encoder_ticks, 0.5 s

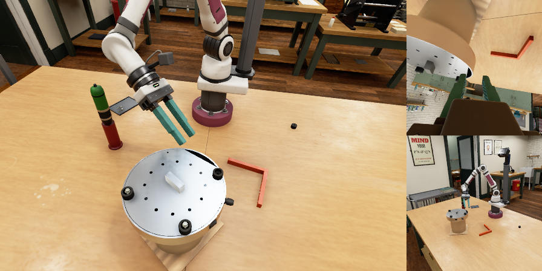R joints 37 21 118 36 77 12, 367 -41 213, 38 67 -64, -92 37 -16, 30. Camera 715 33 552, -72 -6 -69, -13 99 5
2464,2288,3391,2453,2926,2185,30

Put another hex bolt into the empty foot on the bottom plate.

2588,2299,3333,2177,3005,1995,23
